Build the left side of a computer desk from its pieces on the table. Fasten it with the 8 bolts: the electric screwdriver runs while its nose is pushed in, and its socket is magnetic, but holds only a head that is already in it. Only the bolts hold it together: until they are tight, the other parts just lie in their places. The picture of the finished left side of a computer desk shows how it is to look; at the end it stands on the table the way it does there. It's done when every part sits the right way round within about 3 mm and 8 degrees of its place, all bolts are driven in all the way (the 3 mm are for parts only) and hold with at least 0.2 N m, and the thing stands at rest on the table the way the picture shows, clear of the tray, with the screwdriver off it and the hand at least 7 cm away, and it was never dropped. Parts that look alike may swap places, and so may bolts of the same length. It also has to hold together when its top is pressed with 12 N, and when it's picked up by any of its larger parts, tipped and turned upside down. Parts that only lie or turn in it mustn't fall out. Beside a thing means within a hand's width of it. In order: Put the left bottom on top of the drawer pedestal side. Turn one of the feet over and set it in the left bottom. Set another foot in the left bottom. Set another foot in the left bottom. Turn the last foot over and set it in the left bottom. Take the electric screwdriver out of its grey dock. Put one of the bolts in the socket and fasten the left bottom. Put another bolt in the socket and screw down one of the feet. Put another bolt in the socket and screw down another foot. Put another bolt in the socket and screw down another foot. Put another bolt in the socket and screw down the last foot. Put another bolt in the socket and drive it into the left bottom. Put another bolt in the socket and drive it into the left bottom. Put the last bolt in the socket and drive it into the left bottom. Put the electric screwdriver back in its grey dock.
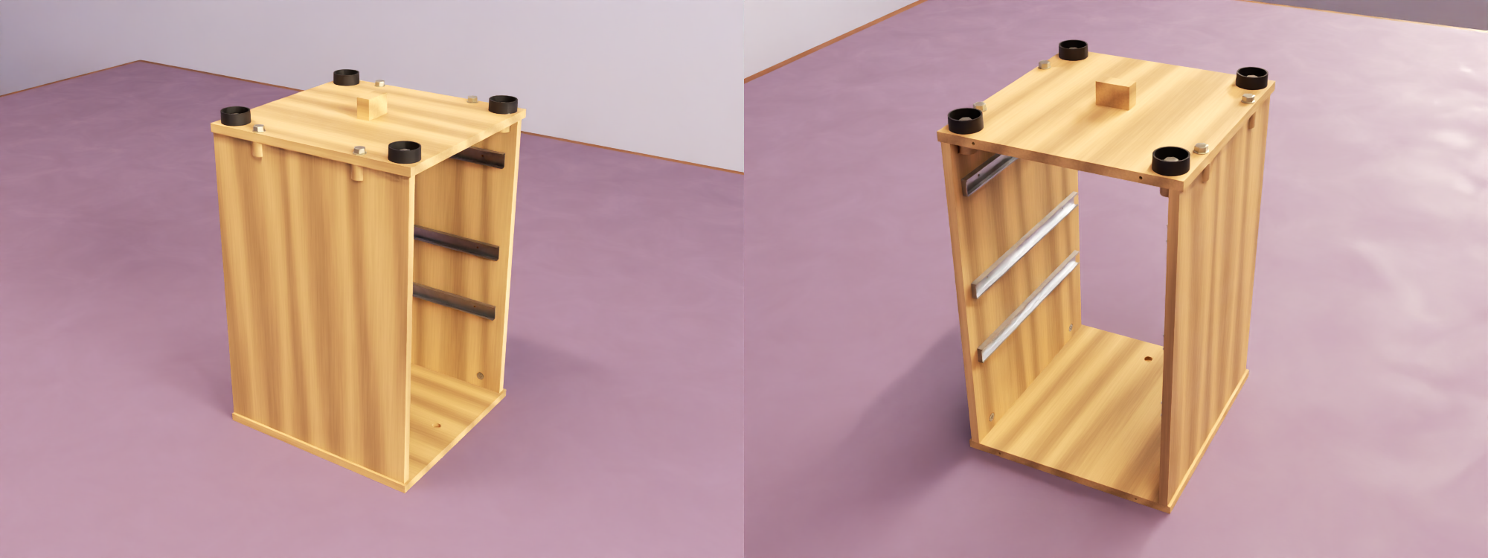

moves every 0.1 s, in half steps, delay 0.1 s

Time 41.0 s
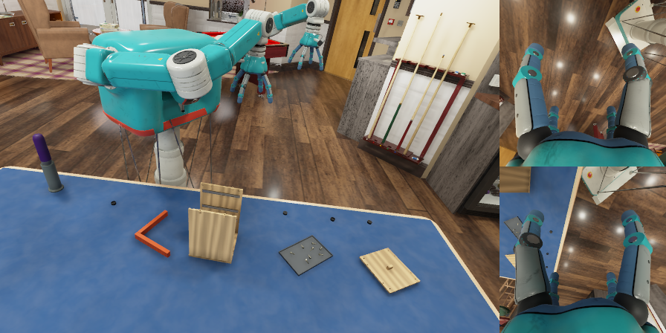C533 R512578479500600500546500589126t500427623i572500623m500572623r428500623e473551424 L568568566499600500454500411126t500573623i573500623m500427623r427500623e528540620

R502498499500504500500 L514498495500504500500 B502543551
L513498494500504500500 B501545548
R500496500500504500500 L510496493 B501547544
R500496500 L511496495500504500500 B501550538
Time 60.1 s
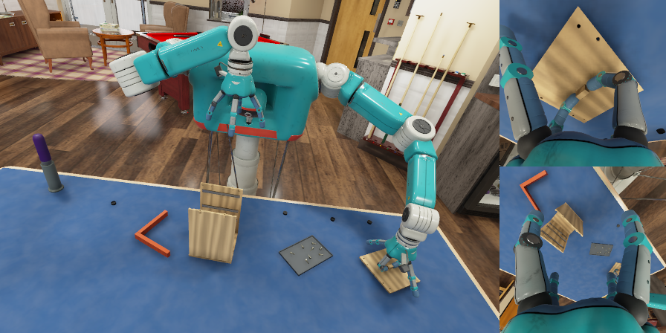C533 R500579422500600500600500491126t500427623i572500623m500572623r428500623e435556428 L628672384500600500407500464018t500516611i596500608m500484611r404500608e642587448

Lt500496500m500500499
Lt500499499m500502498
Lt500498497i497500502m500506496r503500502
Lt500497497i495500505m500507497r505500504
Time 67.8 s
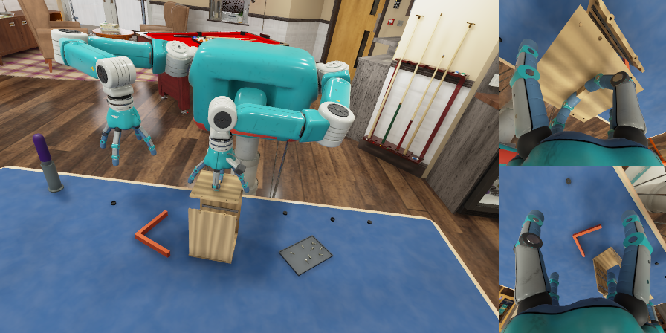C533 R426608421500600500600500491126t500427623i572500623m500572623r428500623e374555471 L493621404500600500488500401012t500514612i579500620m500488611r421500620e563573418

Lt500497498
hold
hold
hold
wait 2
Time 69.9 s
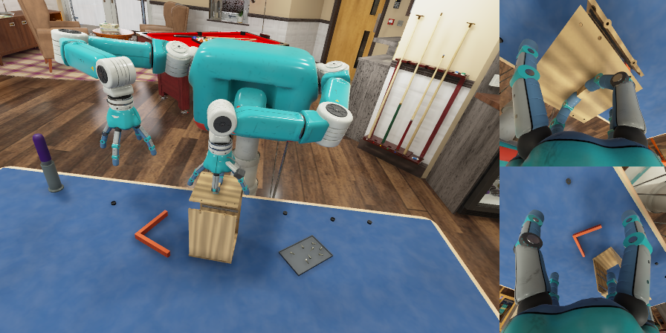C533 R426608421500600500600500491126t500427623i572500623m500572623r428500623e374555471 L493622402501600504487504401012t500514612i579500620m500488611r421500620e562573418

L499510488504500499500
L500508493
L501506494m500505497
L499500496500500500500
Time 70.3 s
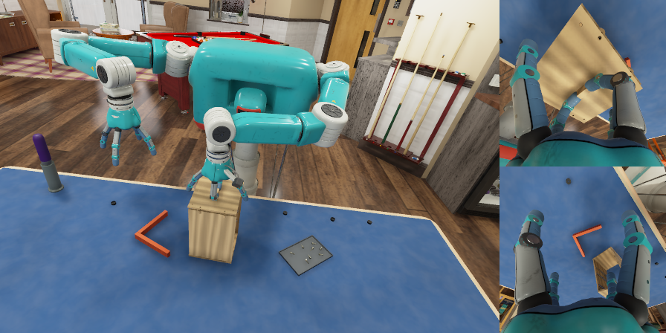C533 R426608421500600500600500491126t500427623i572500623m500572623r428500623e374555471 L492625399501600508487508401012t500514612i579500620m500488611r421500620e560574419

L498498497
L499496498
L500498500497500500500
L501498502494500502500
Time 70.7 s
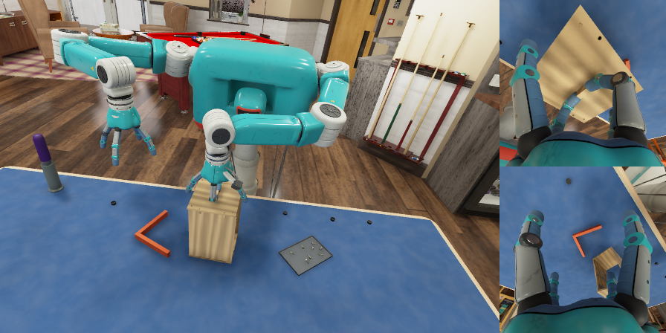C533 R426608421500600500600500491126t500427623i572500623m500572623r428500623e374555471 L492625398501600508487508401012t500513612i579500620m500488611r421500620e559574419

L501500502491500501500t500496498
L501500502491500501500
L500500503493500500500
L500500503496500501500
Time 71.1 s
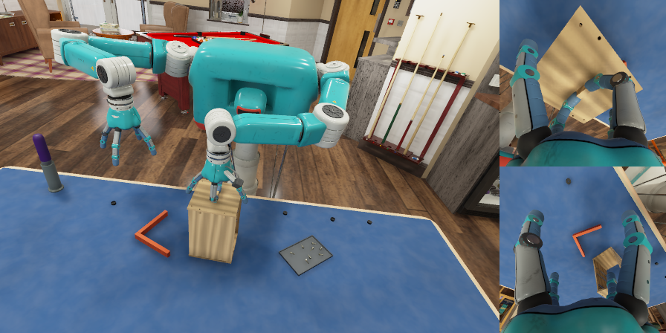C533 R426608421500600500600500491126t500427623i572500623m500572623r428500623e374555471 L492626398500600502487502401012t500513612i579500620m500487611r421500620e561574419

L501500502496500501500
hold
Lt500497497
hold
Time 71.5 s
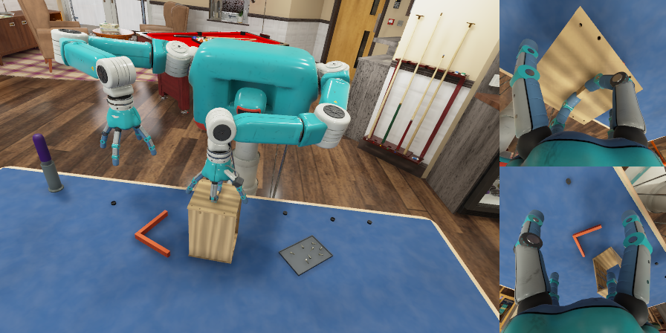C533 R426608421500600500600500491126t500427623i572500623m500572623r428500623e374555471 L492626398500600500487500401012t500514611i579500620m500488610r421500620e562574419

hold
hold
hold
hold
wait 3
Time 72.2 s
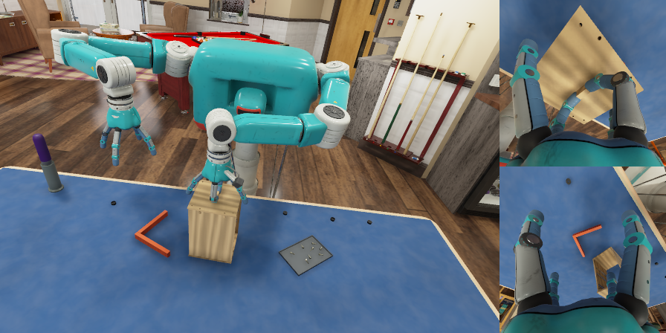C533 R426608421500600500600500491126t500427623i572500623m500572623r428500623e374555471 L492626398500600500487500401012t500513611i579500620m500487611r421500620e562574419

L500496503
L500498503
L500500503
L500500503
L500500503
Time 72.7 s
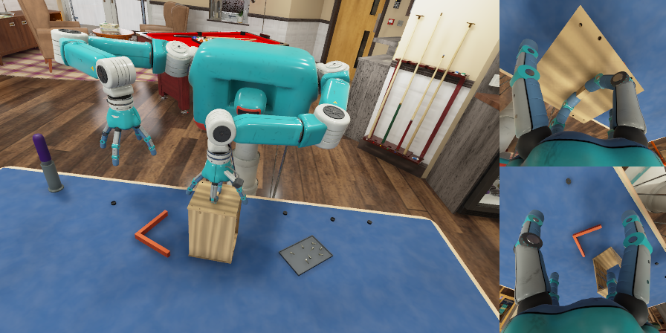C533 R426608421500600500600500491126t500427623i572500623m500572623r428500623e374555471 L492627398500600500487500401012t500513611i579500620m500487611r421500620e562575419

hold
L501500502t500497499
hold
hold
L500496500
hold
Lt500496498
L500498503
hold
Lt500497498
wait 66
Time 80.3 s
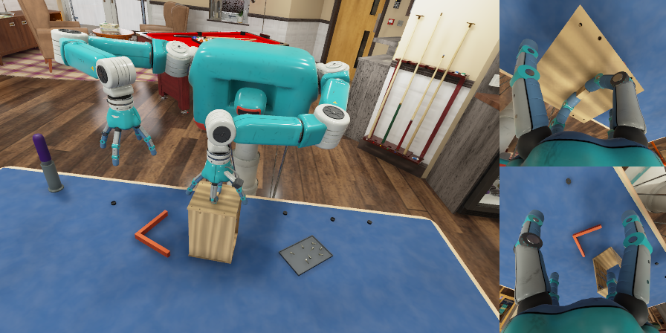C533 R426608421500600500600500491126t500427623i572500623m500572623r428500623e374555471 L492627398500600500487500401012t500514611i579500620m500487611r421500620e561575419

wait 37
Lm500506496
hold
hold
hold
hold
hold
hold
Lt500498499m500503498
Lt500499500m500501500
Lt500502500m500499500
Lt500503500m500497500
Lt500505500m500495500
Lt500507500i504500498m500493500r496500498
Lt500507500i510500494r490500494
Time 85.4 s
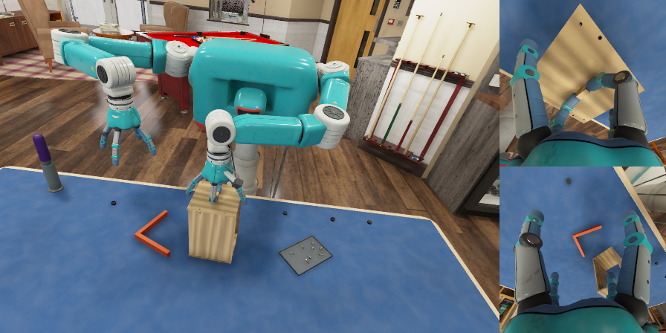C533 R426608421500600500600500491126t500427623i572500623m500572623r428500623e374555471 L492627398500600500487500401021t500518611i580500620m500483611r420500620e561575419

Li511500493r487500492
Lt500503500i510500493r489500493
Li508500494r492500494
Lt500500501i506500495
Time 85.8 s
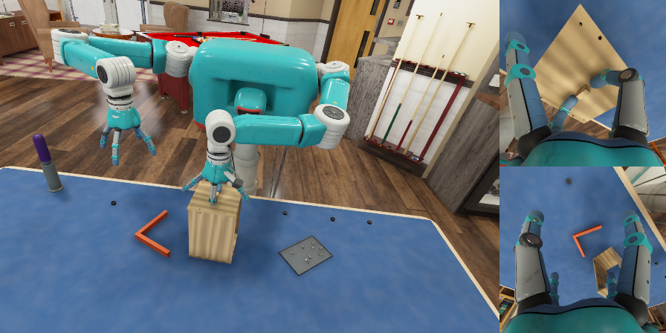C533 R426608421500600500600500491126t500427623i572500623m500572623r428500623e374555471 L492627398500600500487500401029t500523611i591500613m500480611r407500612e561575419

L501494502t500499501i504500496r497500497
L501490502t500498500
L500482500t500498500i503500497
L501466502500506500500i503500497m500501500
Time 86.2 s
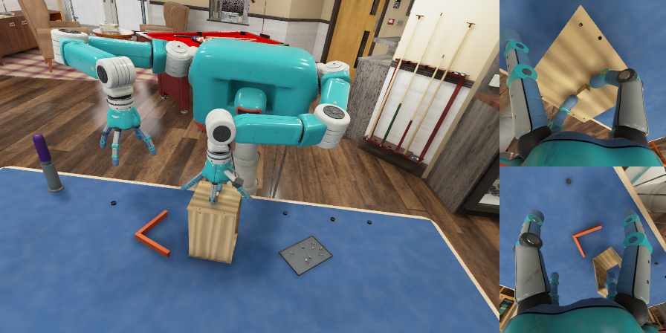C533 R426608421500600500600500491126t500427623i572500623m500572623r428500623e374555471 L492625398500600500487500401028t500521611i593500611m500480611r406500611e561574419

L505446504500518500500t500497498i502500498m500504498r499500499
L514438510500534500500t500497498i498500501m500506498r502500502
L529444521500550500500t500497498i497500503m500505498r504500503
L549458534500562500500i497500502r504500503
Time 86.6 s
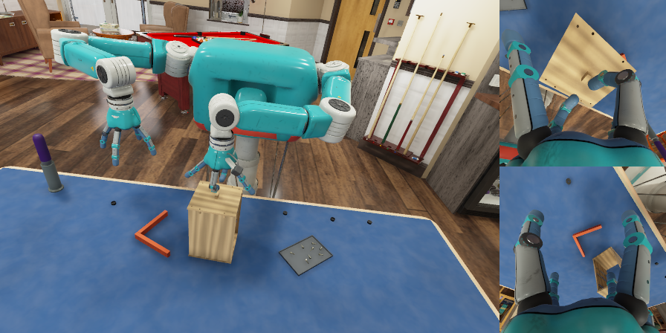C533 R426608421500600500600500491126t500427623i572500623m500572623r428500623e374555471 L495614400500600500464500407020t500518609i590500614m500484609r409500613e565568417

L570478546500568500500t500501502i507500494m500497502r495500496
L581492553500570500500t500501502
L585494558502570499500
L583494559502570499500
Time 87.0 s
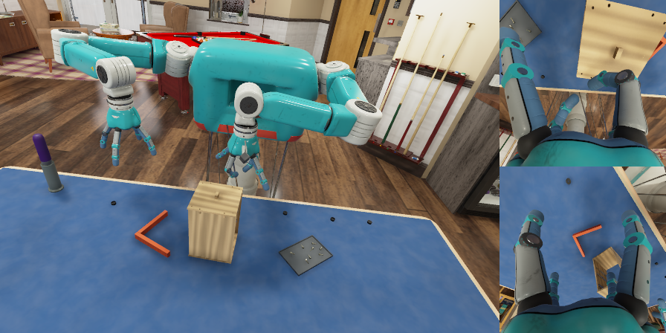C533 R426608421500600500600500491126t500427623i572500623m500572623r428500623e374555471 L509612409500600500426499432022t500519611i595500610m500482610r405500610e579568415

L583496559500570500500i501500499
L582500557500570500500
L580508554502570499500
L571524548502570499500
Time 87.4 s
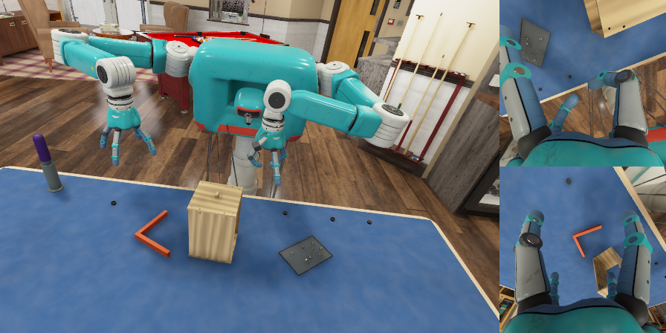C533 R426608421500600500600500491126t500427623i572500623m500572623r428500623e374555471 L530613423499600500401499485023t500519611i596500608m500482611r405500610e601569418

L558546540502570499500
L549568534500570497500
L542582529499570498500
L537588525500570500500
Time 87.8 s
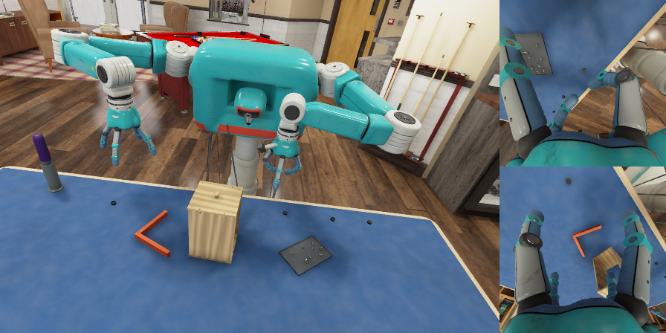C533 R426608421500600500600500491126t500427623i572500623m500572623r428500623e374555471 L541627430500600500407500537023t500519611i596500608m500482611r405500610e612577422

L536588523500570500500
L535590525500570500500
L533588526500570500500
L532586524500566500500
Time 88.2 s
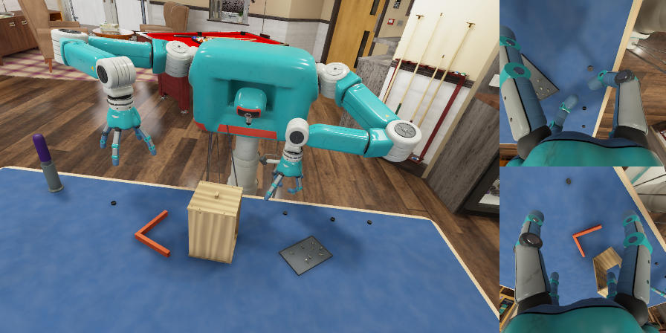C533 R426608421500600500600500491126t500427623i572500623m500572623r428500623e374555471 L547645434500600500433500574023t500519611i596500608m500482611r405500610e618584427

L528578519500556500500
L522562514500542500500
L514540510500526500500
L506520505500510500500
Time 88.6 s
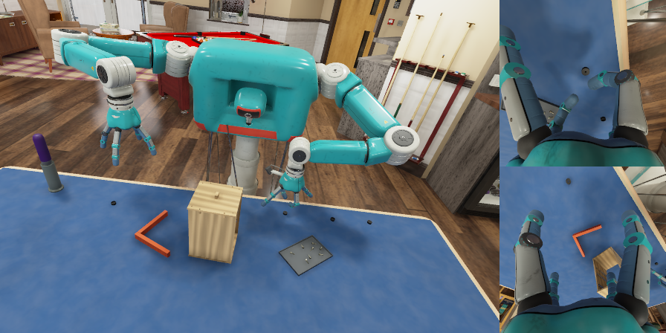C533 R426608421500600500600500491126t500427623i572500623m500572623r428500623e374555471 L553661438500600500466500594023t500519611i596500608m500482611r405500610e623590431

L501506502
L498500501500500500500
hold
L501496502
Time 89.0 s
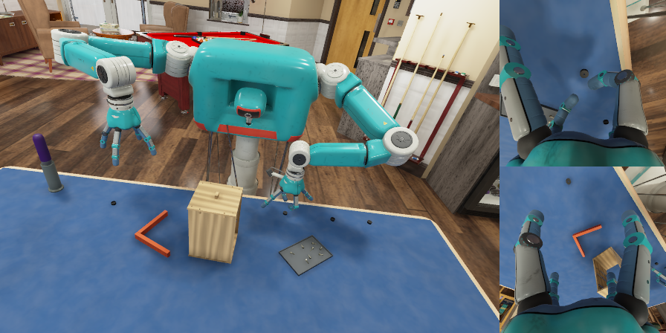C533 R426608421500600500600500491126t500427623i572500623m500572623r428500623e374555471 L553663438500600500468500595023t500519611i596500608m500482611r405500610e623591432

hold
hold
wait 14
L500504503
L500512503
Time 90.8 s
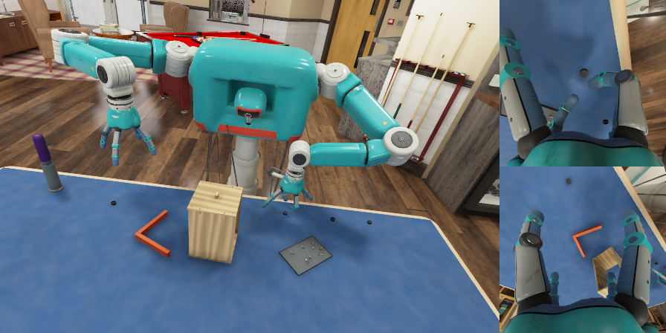C533 R426608421500600500600500491126t500427623i572500623m500572623r428500623e374555471 L553663438500600500468500595023t500519611i596500608m500482611r405500610e623592432

L501524504
L501532504
L501536504
L501534504
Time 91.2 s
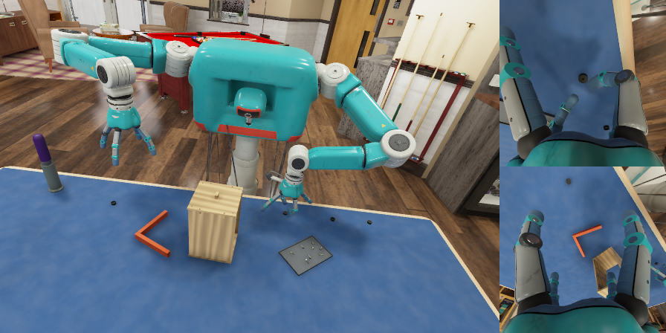C533 R426608421500600500600500491126t500427623i572500623m500572623r428500623e374555471 L553669439500600500468500595023t500519611i596500608m500482611r405500610e622596434

L500526503
L500516500
L501510502
L501504502
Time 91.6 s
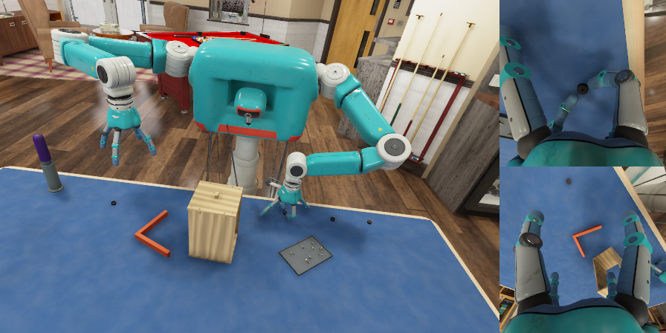C533 R426608421500600500600500491126t500427623i572500623m500572623r428500623e374555471 L553675439500600500468500595023t500519611i596500608m500482611r405500610e622598435

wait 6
Lt500500501m500499501
hold
L498496501
L498492501t500501501
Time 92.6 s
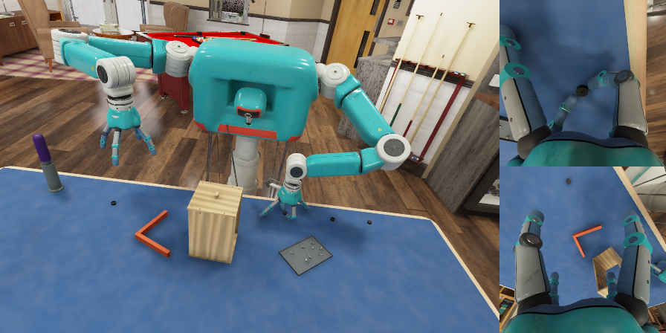C533 R426608421500600500600500491126t500427623i572500623m500572623r428500623e374555471 L553675439500600500468500595023t500518611i596500608m500481611r405500610e622598435

L498490501t500495500m500505500
hold
L501494502m500505500
Lt500495500m500505500
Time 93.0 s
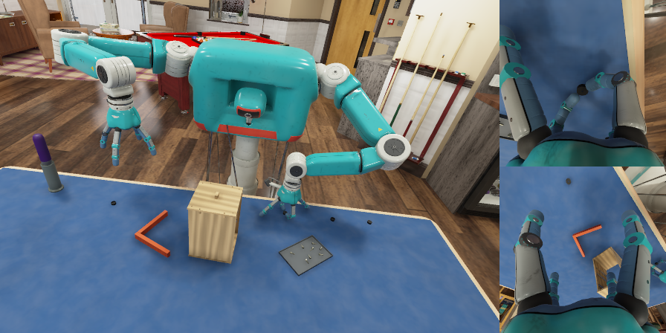C533 R426608421500600500600500491126t500427623i572500623m500572623r428500623e374555471 L553674439500600500468500595015t500514611i596500608m500485611r405500610e622598435

Lt500496500m500505500
Lt500496500m500505500
Lt500499498i498500501m500503497r500500499
Li496500503m500503497r501500501
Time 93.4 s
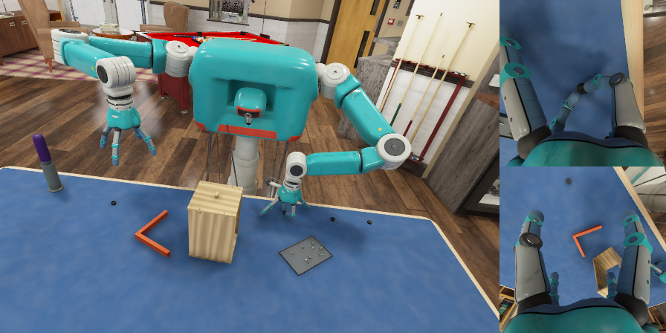C533 R426608421500600500600500491126t500427623i572500623m500572623r428500623e374555471 L553674439500600500468500595011t500512612i596500609m500487612r405500610e622598435

Li495500504r502500502
Li497500502
Li497500502m500502499r501500501
Li497500502
Li499500501
hold
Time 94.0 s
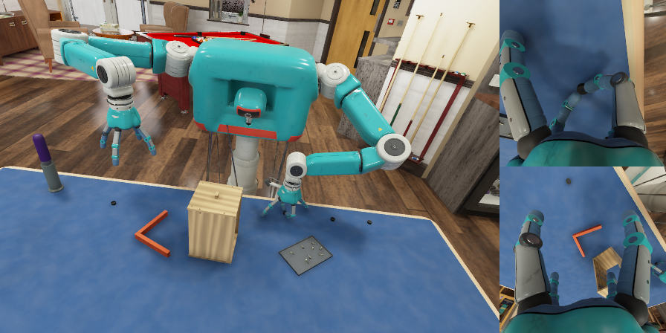C533 R426608421500600500600500491126t500427623i572500623m500572623r428500623e374555471 L553674439500600500468500595011t500512611i590500613m500488611r408500612e622598435

Li499500501
Li498500502
hold
hold
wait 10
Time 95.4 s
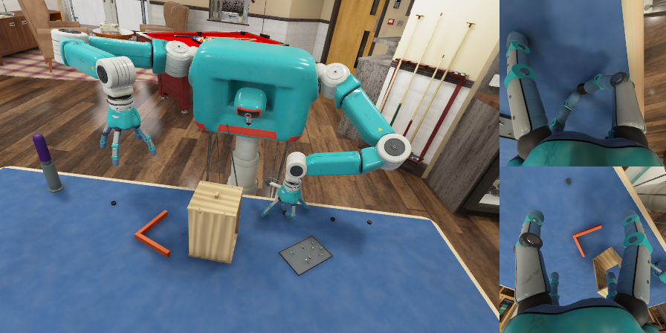C533 R426608421500600500600500491126t500427623i572500623m500572623r428500623e374555471 L553674439500600500468500595011t500512611i588500615m500488611r408500612e622598435

Ri503500499r497500499
Ri510500495r490500495
Ri517500491r483500491
Ri514500492r486500492
Ri511500493r489500493
Ri507500494r493500494
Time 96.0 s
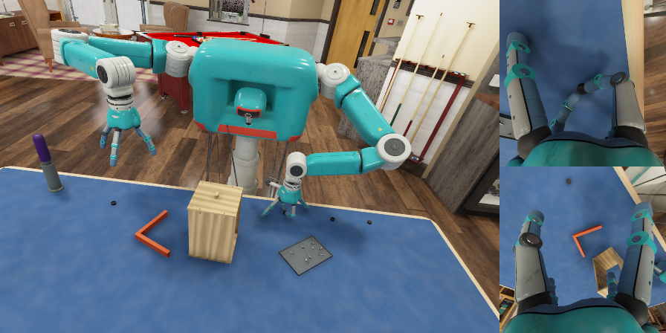C533 R426608421500600500600500491126t500427623i588500616m500572623r412500616e374555471 L553674439500600500468500595011t500512611i588500615m500488611r408500612e622598435

Ri507500494r493500494
Ri504500497r496500497
Ri505500496r495500496
Ri503500497r497500497
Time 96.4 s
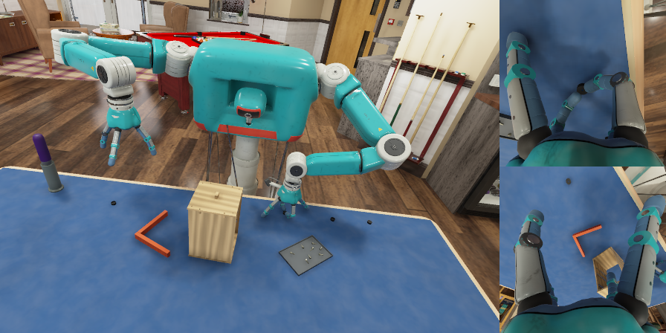C533 R426608421500600500600500491126t500427623i594500610m500572623r406500610e374555471 L553674439500600500468500595011t500512611i588500615m500488611r408500612e622598435

Ri502500498r498500498
Ri502500498r498500498
hold
hold
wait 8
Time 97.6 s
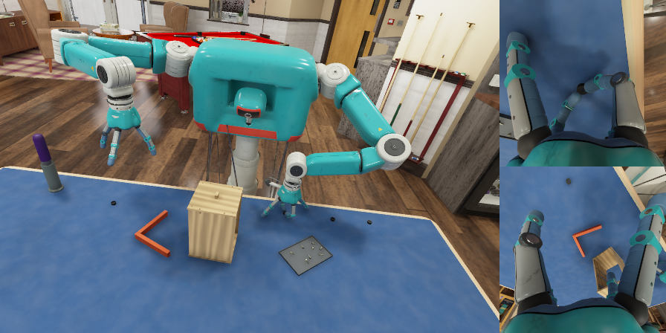C533 R426608421500600500600500491126t500427623i595500610m500572623r405500610e374555471 L553674439500600500468500595011t500512611i588500615m500488611r408500612e622598435

hold
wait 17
R501496502500502500500t500504500i502500499m500496500r499500499 L500496500
R509492499499508496500t500512500m500488500 L500490500498500501500
R519488496499518488500t500512500 L499480498500496503500
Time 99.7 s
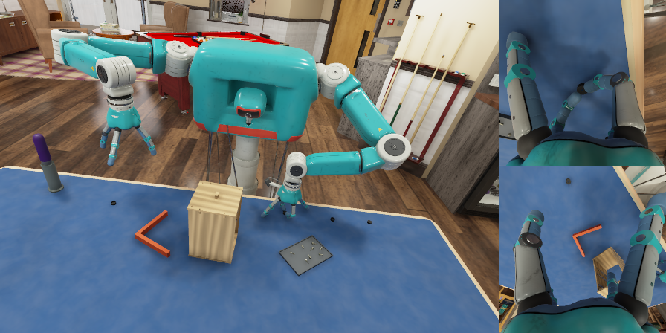C533 R426608421500600500599500489126t500430623i595500609m500570624r405500610e374555471 L553674439500600500468500595011t500512611i588500615m500488611r408500612e622598435

R537480493501532477500t500510499m500490499r498500498 L495464493501488512500
R549472490502546469500t500507500m500490500 L491450487504476519500
R558466488506554464500t500505500m500489500 L486438480506464530500
R561464486510558459500t500505500m500488500 L481430477511454536500
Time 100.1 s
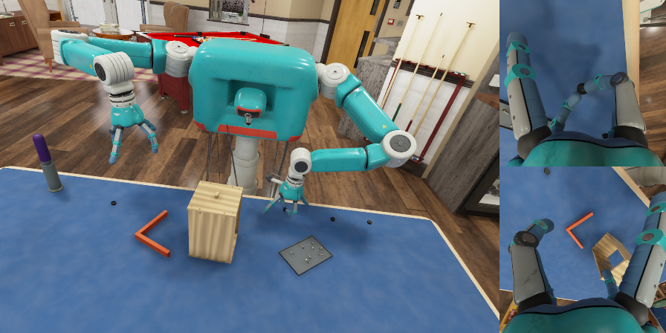C533 R435604419518598499591482463099t500443623i596500608m500556623r406500611e374556471 L551666437490599501456494590011t500512611i588500615m500488611r408500612e628593437

R563468485514556458500t500506500m500489500 L479426473516450540500
R564472484520554459500t500507500m500489496 L478426472519450541500
R566478483524554458500t500508500m500488493 L478426472523452540500
R567486484526552457500t500508500m500488489e505516489 L479426473526452540500
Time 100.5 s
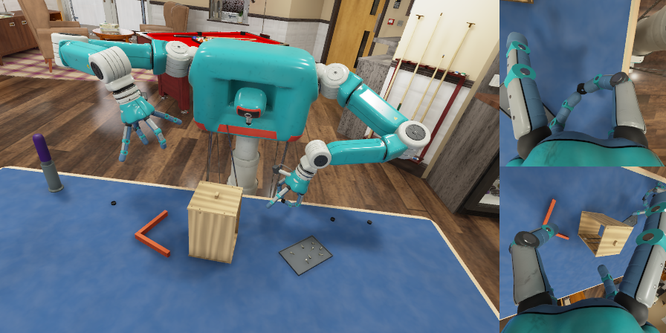C533 R448598416543590497564467431081t500449623i596500608m500544623r406500611e375557469 L547652432464593503434472570011t500512611i588500615m500488611r408500612e636589442

R568494486530548456500t500508498m500488491 L479426473531454540500
R570498485533546457500t500508495m500489494 L477428475533458540500
R572502484538544456500t500510492m500489498 L476428473539460541500
R572500484540540457500t500511490m500494499 L475428471541464540500
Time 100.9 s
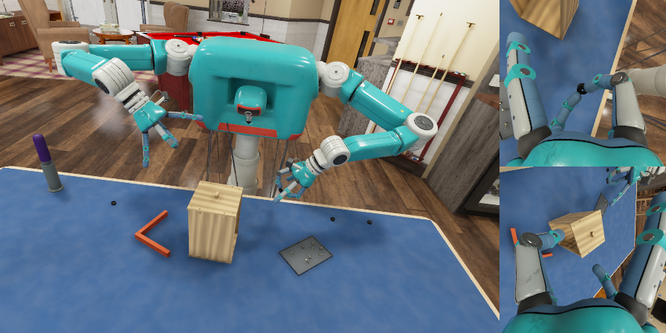C533 R466596412571570494518474405053t500461620i596500608m500528612r406500611e377565465 L540635425433574506430435530011t500512610i588500615m500488611r408500612e643584449

R570502485545536456500t500511493m500495500 L474432470543466540500
R570504485546532455500t500508496m500495500e520548476 L470436468546470541500
R570510485548528456500t500506498 L465444461549474539500
R569514483550526457500t500505499 L460450454551478537500
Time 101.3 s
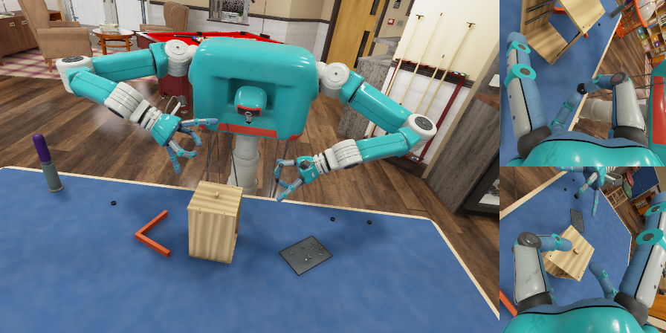C533 R482598408589546493489508401034t500473612i596500608m500521611r406500611e382576459 L534620418413549508451414489011t500512610i588500615m500488611r408500612e642590449

R569520483552522456500t500505500 L456454452552480539500
R568524486552516456500t500502500m500499499 L455458454554484538500
R567524487550512457500t500504498i498500502m500494497r499500499 L456460455553488536500
R567524487547508462500t500508496i496500504m500488493r501500501 L460462457548492533500
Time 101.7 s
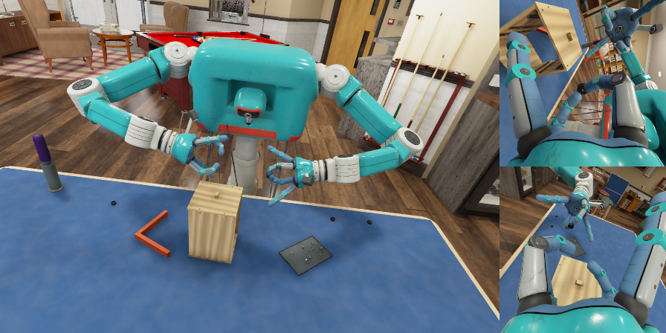C533 R497602404598517492485550415027t500478611i596500608m500518611r406500610e392595456 L524610407402519509479417449011t500512610i588500615m500488611r408500612e632602446

R562516491534504471500t500511494i495500504m500485490r504500503e563578495 L471470469535496525500
R554506493523502481500t500500502i501500499m500505503r497500497 L482478481522498517500
R539502497 L491488494511500509500
R524498500 L497494500
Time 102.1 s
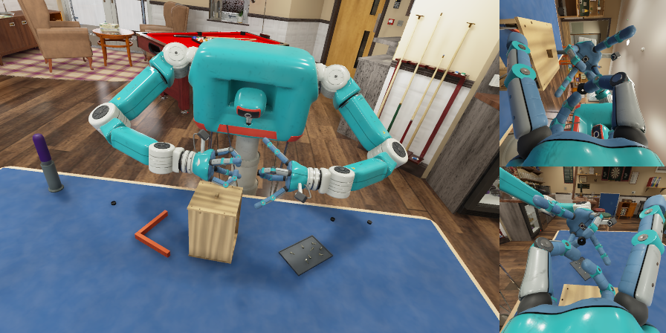C533 R509605402600500492494571430012t500485609i593500611m500510607r407500611e403606454 L518605401400501509493429430011t500512610i588500615m500488611r408500612e626608444

R511496502m500505502
R504496502500500500500
hold
Lt500499500
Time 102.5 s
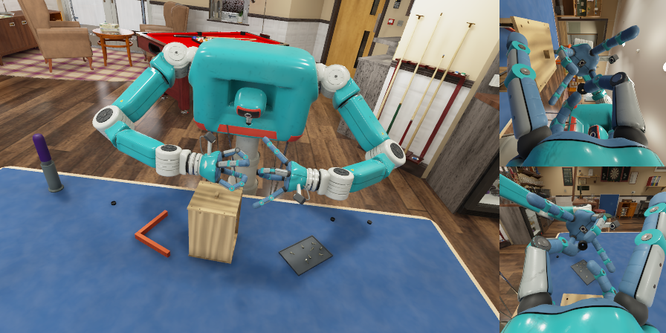C533 R512605402600500492494571430023t500481611i596500609m500518611r404500608e404607453 L518605401400500509494429430011t500512610i588500615m500488611r408500612e625608444

hold
hold
Lm500502499
hold
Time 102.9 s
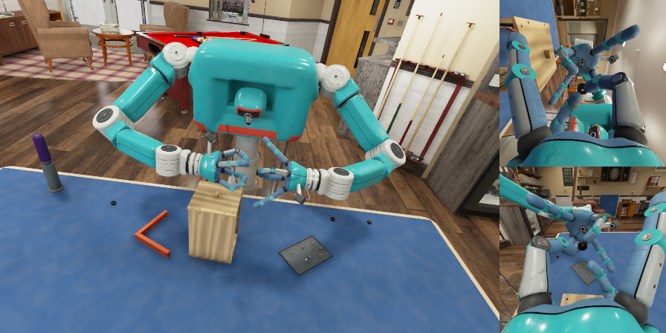C533 R512605402600500492494571430024t500481611i596500609m500518611r404500608e404607453 L518605401400500509494429430011t500512611i588500615m500488611r408500612e625608444

Lt500498499
hold
hold
hold
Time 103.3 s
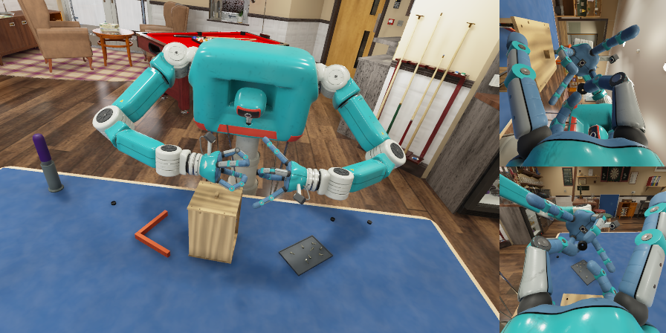C533 R512605402600500492494571430024t500481611i596500609m500518611r404500608e404606453 L518605401400500509494429430010t500512611i588500615m500488611r408500612e625608444

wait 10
R504496502
R508494501
R517494500
R522494499
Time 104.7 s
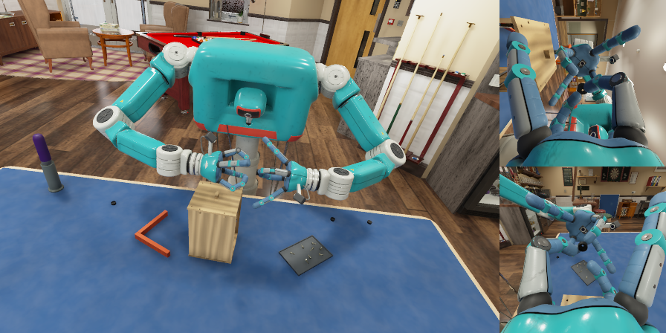C533 R513605402600500492494571430024t500481611i596500609m500518611r404500608e405606452 L518605401400500509494429430010t500512611i588500615m500488611r408500612e625608444

R523494501
R518496502
R513496501
R508496501
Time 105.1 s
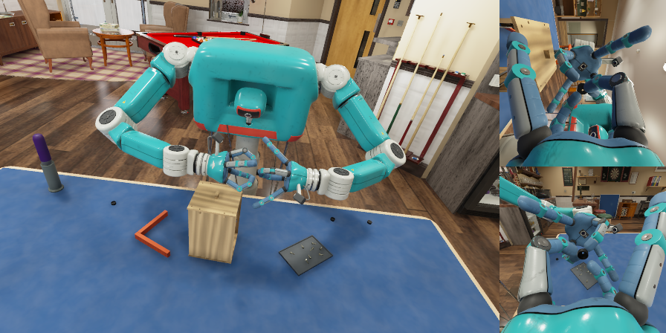C533 R517605401600500492494571430024t500481611i596500609m500518611r404500608e407606451 L518605401400500509494429430010t500512611i588500615m500488611r408500612e625608444

hold
hold
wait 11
Rt500505500m500495500
hold
